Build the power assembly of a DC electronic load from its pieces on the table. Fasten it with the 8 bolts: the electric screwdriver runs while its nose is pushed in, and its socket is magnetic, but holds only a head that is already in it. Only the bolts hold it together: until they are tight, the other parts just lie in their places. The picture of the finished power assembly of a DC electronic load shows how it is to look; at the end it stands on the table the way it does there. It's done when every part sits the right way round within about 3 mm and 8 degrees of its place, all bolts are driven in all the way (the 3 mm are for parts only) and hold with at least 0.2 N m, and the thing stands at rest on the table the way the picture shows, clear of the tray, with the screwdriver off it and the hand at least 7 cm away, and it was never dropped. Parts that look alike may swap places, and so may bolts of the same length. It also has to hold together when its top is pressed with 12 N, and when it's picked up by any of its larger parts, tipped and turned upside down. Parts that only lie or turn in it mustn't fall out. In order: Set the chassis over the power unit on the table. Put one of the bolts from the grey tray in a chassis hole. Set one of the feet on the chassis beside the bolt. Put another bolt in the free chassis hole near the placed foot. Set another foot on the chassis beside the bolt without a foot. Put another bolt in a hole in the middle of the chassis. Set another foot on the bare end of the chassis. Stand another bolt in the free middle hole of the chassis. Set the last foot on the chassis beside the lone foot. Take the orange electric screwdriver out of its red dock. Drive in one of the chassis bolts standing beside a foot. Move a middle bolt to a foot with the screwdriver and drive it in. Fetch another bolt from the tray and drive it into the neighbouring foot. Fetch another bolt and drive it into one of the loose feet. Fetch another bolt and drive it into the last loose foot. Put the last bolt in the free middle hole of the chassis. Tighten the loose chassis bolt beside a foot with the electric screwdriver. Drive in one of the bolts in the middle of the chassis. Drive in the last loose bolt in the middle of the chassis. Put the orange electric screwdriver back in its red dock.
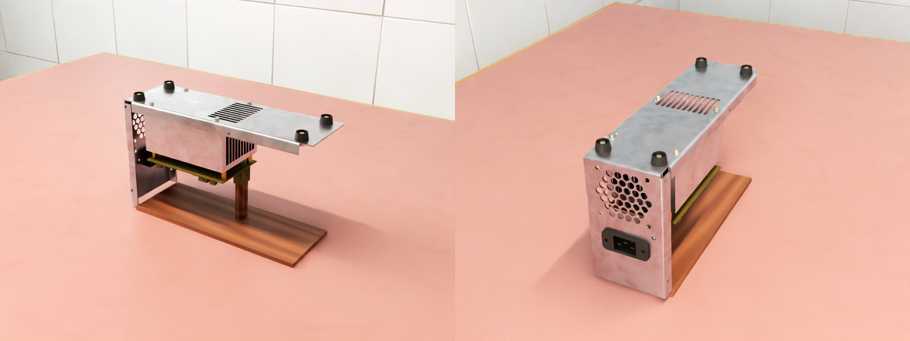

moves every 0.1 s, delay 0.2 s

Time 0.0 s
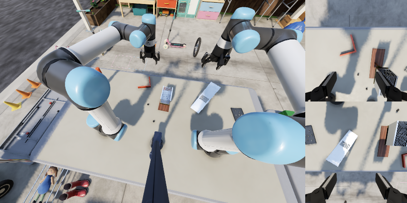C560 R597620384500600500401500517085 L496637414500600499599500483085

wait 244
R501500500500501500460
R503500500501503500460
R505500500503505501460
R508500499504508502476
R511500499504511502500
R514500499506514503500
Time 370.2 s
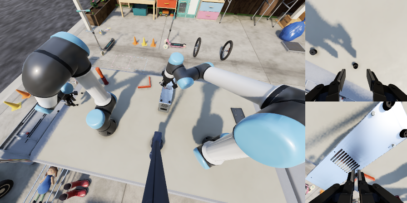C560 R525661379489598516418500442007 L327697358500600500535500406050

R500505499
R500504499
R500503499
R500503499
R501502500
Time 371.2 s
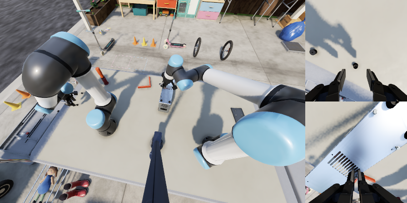C560 R525664379489598516418500442007 L327697358500600500535500406050

hold
hold
hold
hold
hold
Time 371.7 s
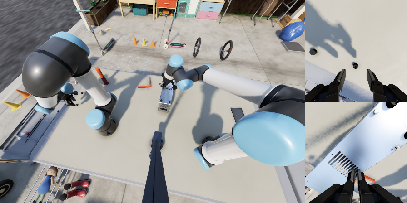C560 R525664379489598516418500442007 L327697358500600500535500406050

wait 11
R500500500499500500507
hold
hold
hold
hold
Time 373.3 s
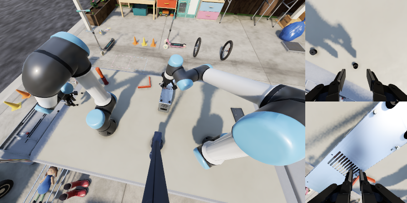C560 R525664379489598516418500442014 L327697358500600500535500406050

hold
hold
hold
hold
hold
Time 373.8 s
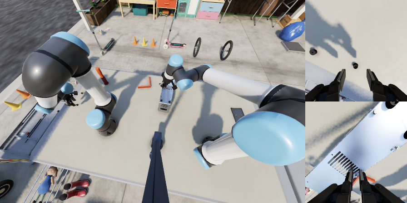C560 R525664379489598515418500442014 L327697358500600500535500406050

hold
hold
hold
hold
hold
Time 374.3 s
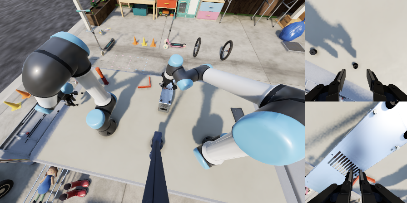C560 R525664379489598515418500442014 L327697358500600500535500406050

hold
hold
hold
hold
hold
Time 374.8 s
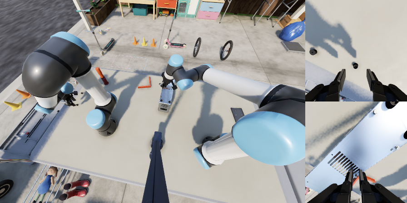C560 R525664379489598515418500442014 L327697358500600500535500406050

hold
hold
hold
hold
hold
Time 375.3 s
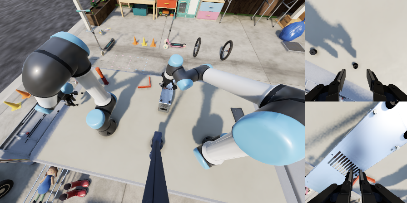C560 R525664379489598515418500442014 L327697358500600500535500406050

hold
hold
hold
hold
hold
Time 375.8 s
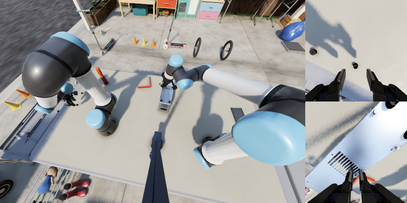C560 R525664379489598515418500442014 L327697358500600500535500406050

hold
hold
hold
hold
hold
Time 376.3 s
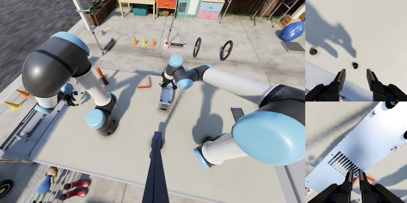C560 R525664379489598515418500442014 L327697358500600500535500406050

hold
hold
hold
hold
hold
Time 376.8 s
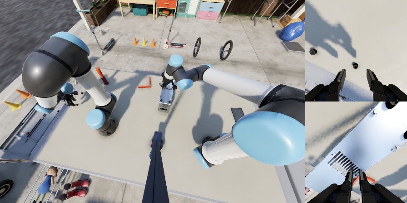C560 R525664379489598515418500442014 L327697358500600500535500406050

hold
hold
hold
hold
hold
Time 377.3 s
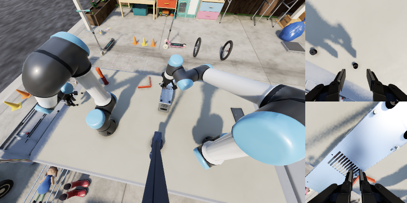C560 R525664379489598515418500442014 L327697358500600500535500406050

hold
hold
hold
hold
hold
